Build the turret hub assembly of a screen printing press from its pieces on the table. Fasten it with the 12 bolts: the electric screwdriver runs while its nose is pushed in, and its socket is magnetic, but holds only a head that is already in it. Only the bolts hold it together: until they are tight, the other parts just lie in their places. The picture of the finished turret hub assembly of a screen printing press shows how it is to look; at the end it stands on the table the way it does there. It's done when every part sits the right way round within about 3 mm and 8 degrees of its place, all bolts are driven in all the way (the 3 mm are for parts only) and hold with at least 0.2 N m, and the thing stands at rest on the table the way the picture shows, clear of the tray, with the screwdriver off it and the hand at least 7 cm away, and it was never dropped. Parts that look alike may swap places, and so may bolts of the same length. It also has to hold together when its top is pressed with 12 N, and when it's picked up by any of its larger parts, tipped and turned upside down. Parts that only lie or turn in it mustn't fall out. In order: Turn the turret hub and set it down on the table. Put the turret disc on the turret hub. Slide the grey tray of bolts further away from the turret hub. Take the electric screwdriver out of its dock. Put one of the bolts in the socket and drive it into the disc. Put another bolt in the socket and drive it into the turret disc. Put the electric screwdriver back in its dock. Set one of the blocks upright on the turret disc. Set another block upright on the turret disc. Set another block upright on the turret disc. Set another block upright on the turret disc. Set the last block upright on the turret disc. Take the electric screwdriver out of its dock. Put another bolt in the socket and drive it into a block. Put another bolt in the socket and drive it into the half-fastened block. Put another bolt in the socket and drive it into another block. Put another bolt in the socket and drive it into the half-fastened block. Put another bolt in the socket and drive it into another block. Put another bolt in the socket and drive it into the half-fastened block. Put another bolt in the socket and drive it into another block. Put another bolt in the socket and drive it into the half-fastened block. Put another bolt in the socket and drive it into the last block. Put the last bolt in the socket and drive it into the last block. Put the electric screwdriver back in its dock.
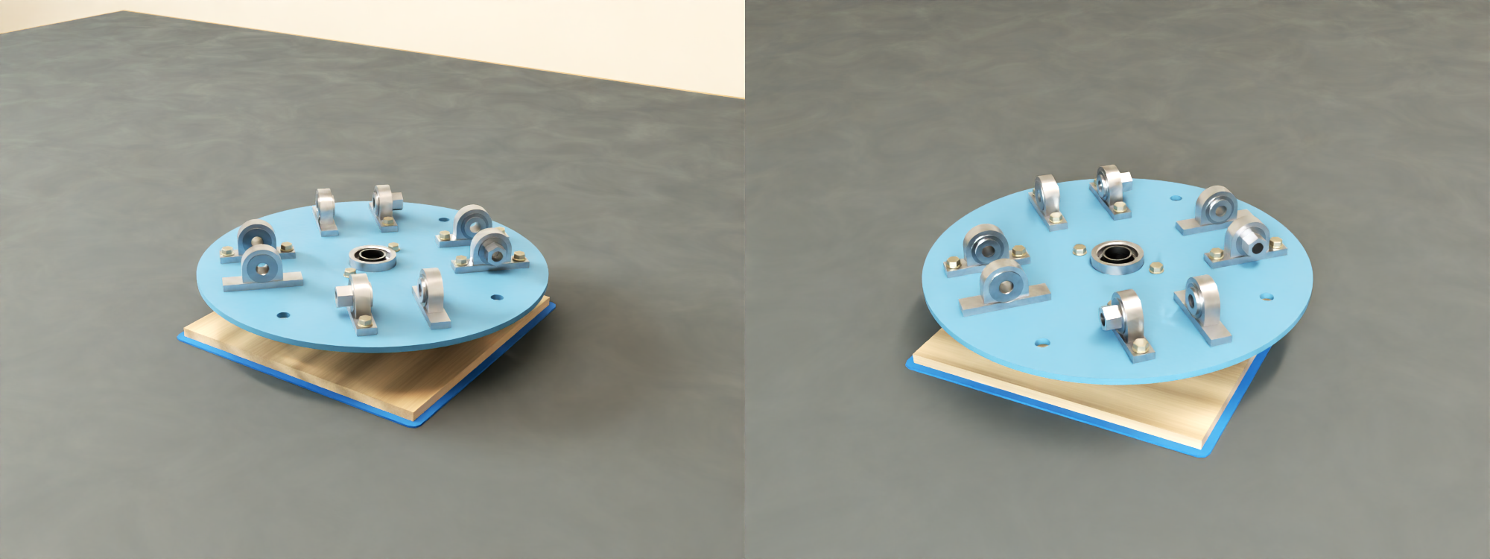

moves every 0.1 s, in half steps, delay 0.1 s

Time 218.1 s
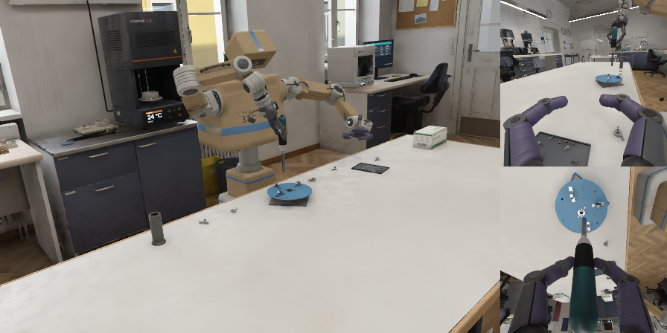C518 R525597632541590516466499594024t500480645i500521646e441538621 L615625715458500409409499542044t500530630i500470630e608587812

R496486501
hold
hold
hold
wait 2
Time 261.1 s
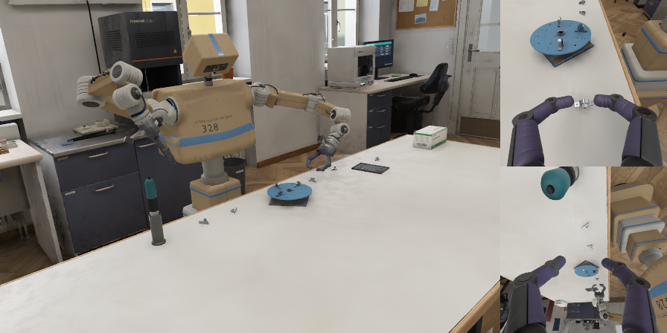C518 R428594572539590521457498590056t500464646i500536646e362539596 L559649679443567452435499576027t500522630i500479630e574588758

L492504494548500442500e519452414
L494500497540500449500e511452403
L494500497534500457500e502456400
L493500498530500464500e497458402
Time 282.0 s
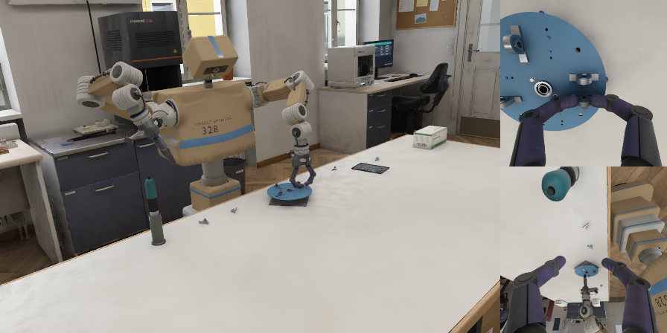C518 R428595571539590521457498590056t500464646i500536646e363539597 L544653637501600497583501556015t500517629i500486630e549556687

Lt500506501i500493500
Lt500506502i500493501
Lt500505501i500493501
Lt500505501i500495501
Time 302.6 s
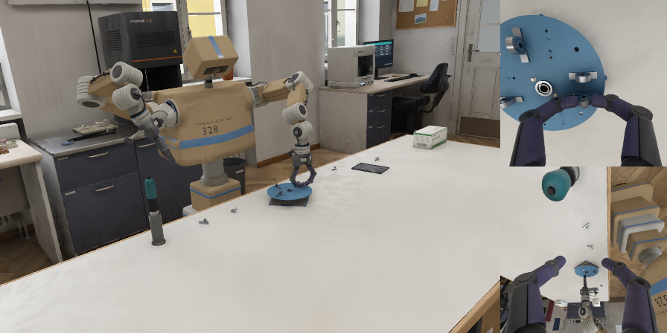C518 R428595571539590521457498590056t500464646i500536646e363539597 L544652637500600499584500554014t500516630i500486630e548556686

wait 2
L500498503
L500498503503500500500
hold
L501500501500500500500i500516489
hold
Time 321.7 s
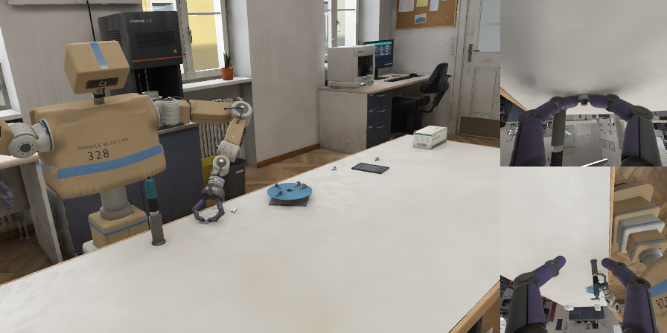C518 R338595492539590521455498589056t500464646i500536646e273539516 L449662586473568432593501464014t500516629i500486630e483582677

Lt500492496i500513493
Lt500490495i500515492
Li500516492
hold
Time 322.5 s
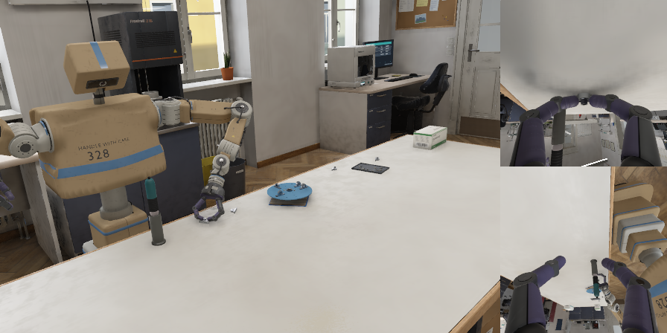C518 R339595492538590521455498589056t500464646i500536646e273539516 L449660586473568432593501464014t500516630i500486631e483582678

L500460503520478530500
L500472500531468548500
L501488499539462557500e507478469
L503498500543458558500
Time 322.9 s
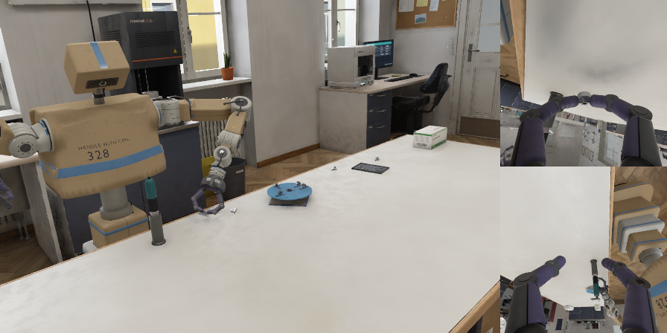C518 R338595492539590521455498589056t500464646i500536646e273539516 L449653587467571438594530484013t500516630i500486631e484577678

L501502499545458554500
L500502500548456551500
L500502500552454550500
L500502500553454549500
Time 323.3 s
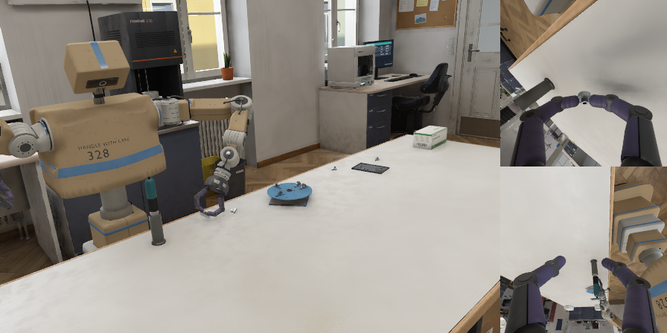C518 R339595492538590521455498589056t500464646i500536646e273538516 L449654587455574450573563528013t500516630i500486631e485575671

L500500500555456545500
L500500500555456542500e500496450
L501502499557456538500
L501502499560456535500
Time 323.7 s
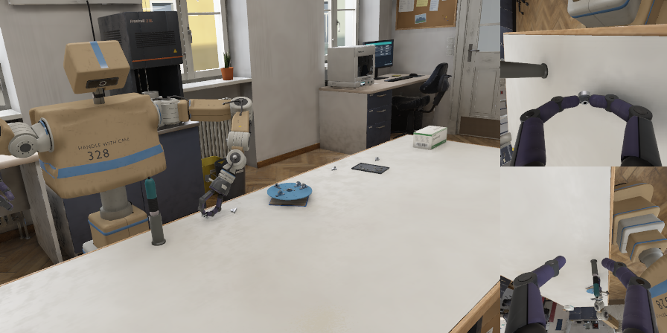C518 R338595492538590521455498589056t500464646i500536646e273538516 L448655587444575464534560572013t500516630i500487630e485575662

L500502500558458531500
L501500501554464526500
L499500501549468520500
L499500501542474516500
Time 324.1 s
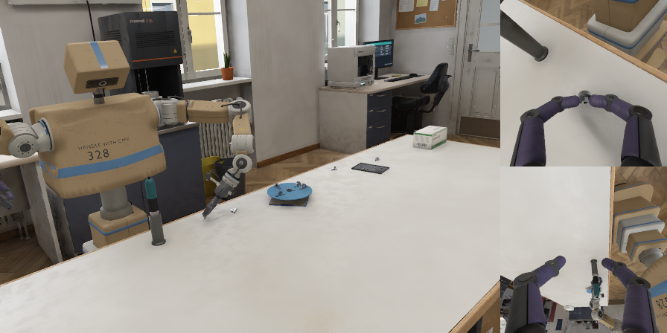C518 R338595492538590521455498589056t500464646i500536646e273538516 L448655587436573479499527596012t500516630i500487630e484576652

L499500501533480513500
L499500501525484509500
L499500501518488505500
L500498503511494503500
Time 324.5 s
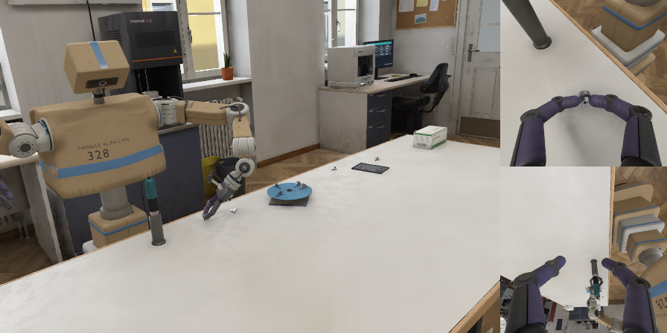C518 R338595492539590521455498589056t500464646i500536646e273538516 L448655587432572486483503598012t500516630i500487630e483578645

L500498503504498502500
hold
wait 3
Lt500492496i500513492
L499500501t500493496i500511493
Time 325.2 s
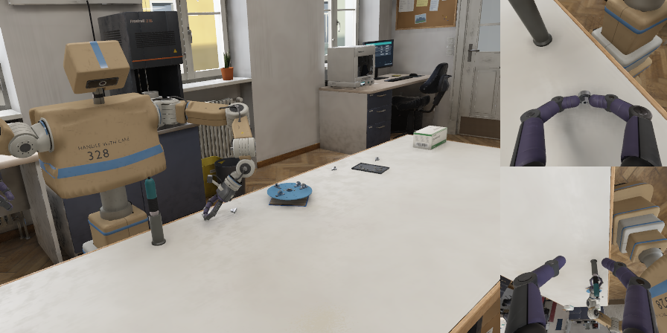C518 R338595492539590521455498589056t500464646i500536646e273538516 L448655587431572487481499598012t500516630i500487630e482578644

L499506501t500494497i500510494
L500508503t500495497i500509495
L500508503i500508495
L500508503i500507496
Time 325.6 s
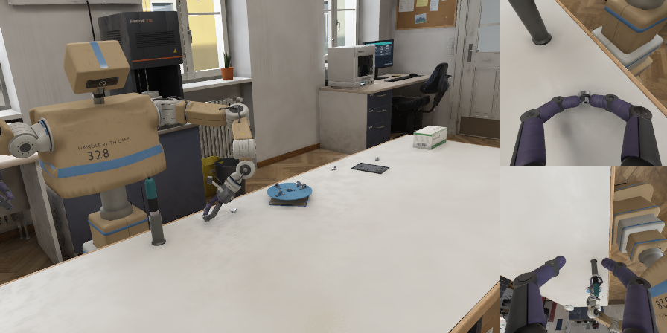C518 R338595492539590521455498589056t500464646i500536646e273538516 L448657587431572487481499598012t500516630i500487630e482579643

L499510501t500496498
L499508501
L499506501i500506496
L499504501
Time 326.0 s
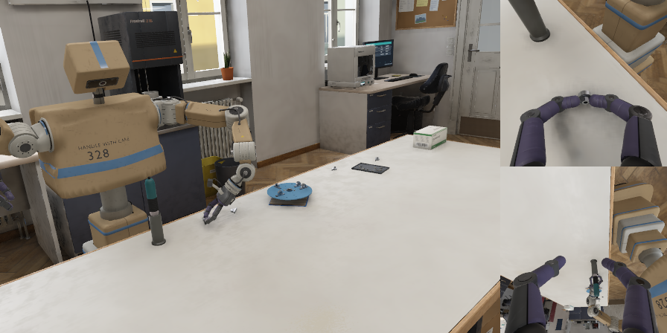C518 R338595492539590521455498589056t500464646i500536646e273538516 L448659586431572487481500598012t500516630i500487630e482580643

Li500505497
L500502503
Lt500496498
hold
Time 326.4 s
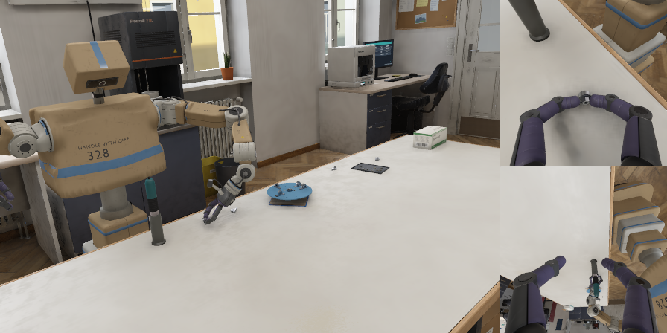C518 R338595492539590521455498589056t500464646i500536646e273538516 L448660586431572487481500598012t500516630i500487629e482580642

Lt500497498i500504498
Lt500499500i500502500
Lt500501500i500499500
Lt500503500i500497500
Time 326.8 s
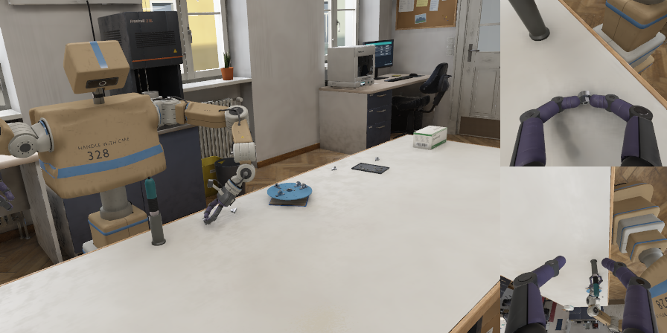C518 R338595492539590521455498589056t500464646i500536646e273538516 L448660586431572487481500598013t500516629i500487629e482580642

Lt500505500i500494500
Lt500506501i500492501
Lt500504500
hold
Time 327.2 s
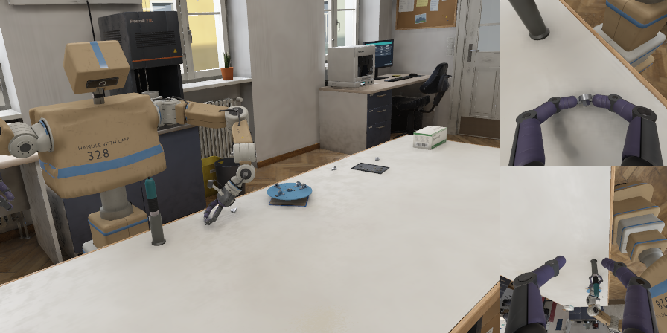C518 R338595492539590521455498589056t500464646i500536646e273538516 L448660586431572487481500598022t500521630i500482630e482580642

hold
hold
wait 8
L504484504
L513462505
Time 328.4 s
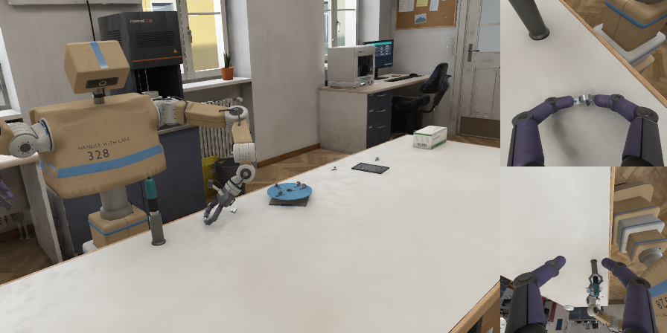C518 R338595492539590521455498589056t500464646i500536646e273538516 L448660586431572487481500598028t500523630i500479630e482580642

L513446505502500490500
L504436504505500476500e508442514
L491454502509500459500
L484486501512500442500
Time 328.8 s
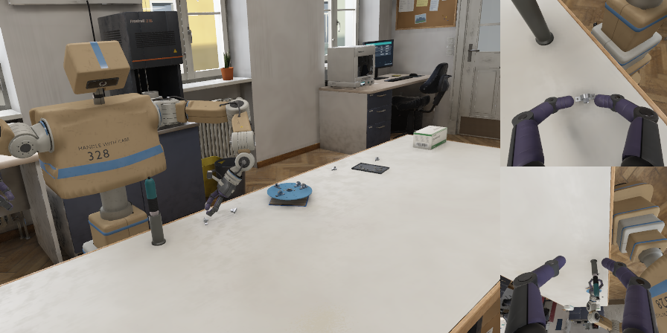C518 R339595492538590521455498589056t500464646i500536646e273539516 L450650587438577488481500598028t500523630i500479630e483572646

L485504498510500437500
L489510500509500442500
L490508501509500451500
L490506501507500461500
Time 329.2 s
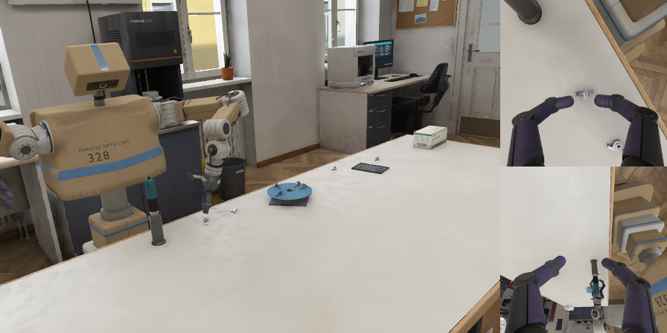C518 R338595492539590521455498589056t500464646i500536646e273539516 L448651587476597495480500598028t500523630i500479630e480564638

L493502501504500472500
L497502503504500480500
L500502503502502487500
hold
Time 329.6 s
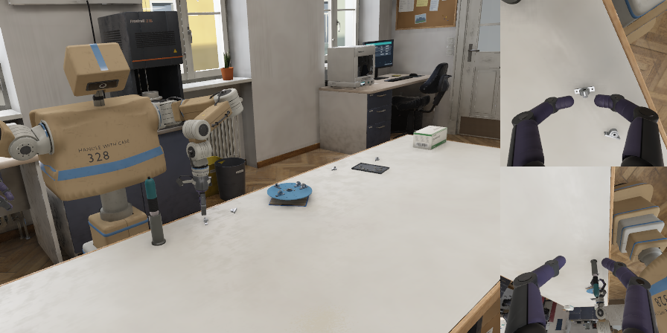C518 R338595492538590521455498589056t500464646i500536646e273539516 L447652586498600499480501598028t500523630i500479630e475561628

L500498503500500500500
hold
hold
hold
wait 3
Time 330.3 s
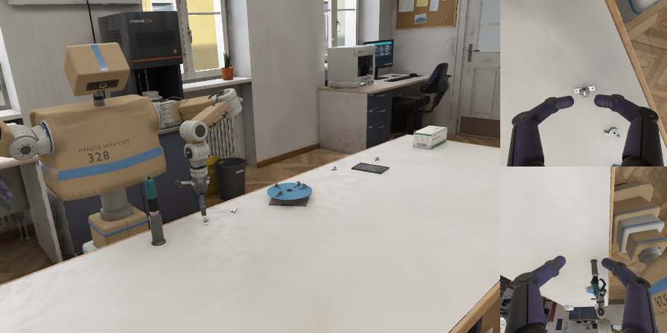C518 R338595492539590521455498589056t500464646i500536646e273539516 L447653587500600500480500598028t500523630i500479630e474561627

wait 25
L500510503500492500500
L503524503500484500500
L504528504500482500500
L505524506500484500500
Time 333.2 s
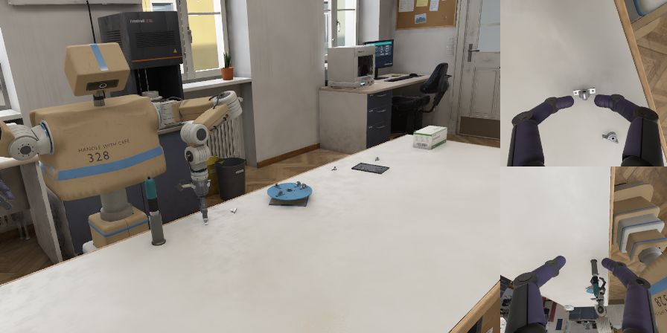C518 R338595492539590521455498589056t500464646i500536646e273539516 L448656587500600500473500596028t500523630i500479630e475563627

L504520504499490501500
L501516504
L500512503500498500500
L501510501
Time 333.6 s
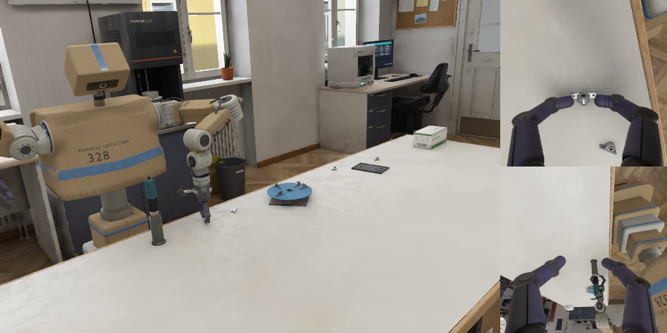C518 R338595492539590521455498589056t500464646i500536646e273539516 L448661587499600500467500594028t500523630i500479630e475567627

L501506501
L500502503
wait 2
Li500499501
hold
Lt500498501i500500501
Lt500495501i500504501
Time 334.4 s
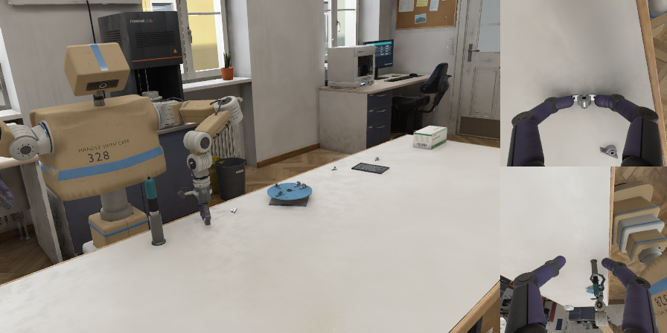C518 R338595492539590521455498589056t500464646i500536646e273539516 L448662587500600500467500594028t500523630i500479630e475568627

Lt500495500
Lt500496500i500502500
Lt500497500i500498500
Lt500502500i500501500
Lt500499498i500508497
Lt500495496i500514494
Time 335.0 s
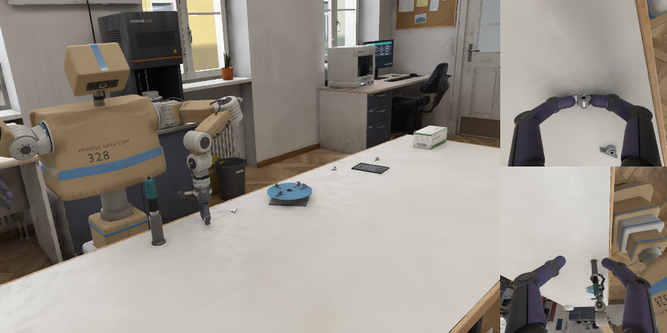C518 R338595492539590521455498589056t500464646i500536646e273539516 L448662587500600500467500594020t500518630i500481630e475568627

Lt500491495i500516492
Lt500491496
Lt500490496
L500496503i500514494
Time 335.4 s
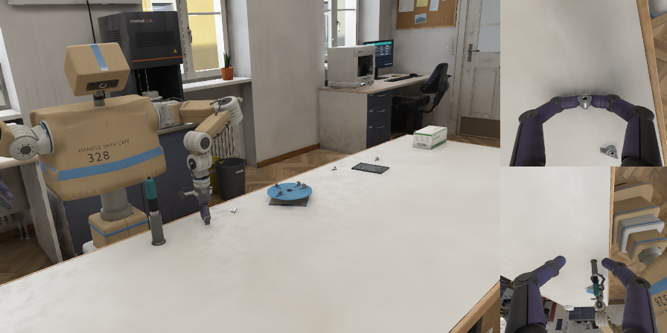C518 R338595492539590521455498589056t500464646i500536646e273539516 L448662587500600500467500594015t500517629i500486629e475568627

L500482503i500514493
L498466504
L500448503e497460506
L500434503e491438505
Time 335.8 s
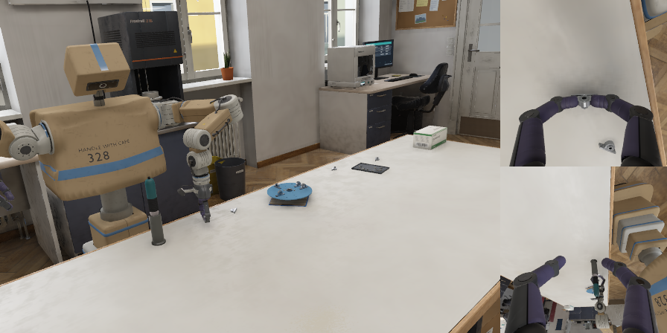C518 R338595492539590521455498589056t500464646i500536646e273539516 L448659587500600500467500594014t500517629i500486630e475566627

L499430501
L500432500
L501442501
L501452501e491460505
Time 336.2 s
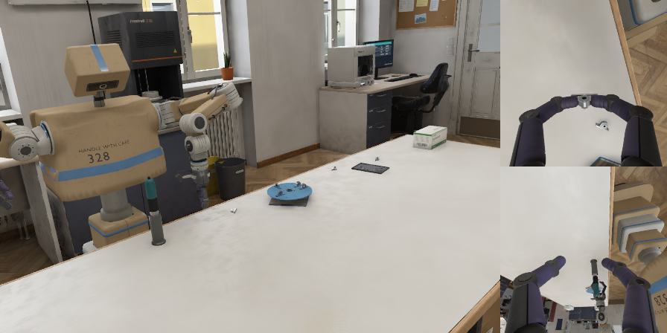C518 R338595492539590521455498589056t500464646i500536646e273539516 L448645587500600500467500594014t500517629i500486630e474555630

L500466503500500500500
L499478501e489474500
L499490501
hold
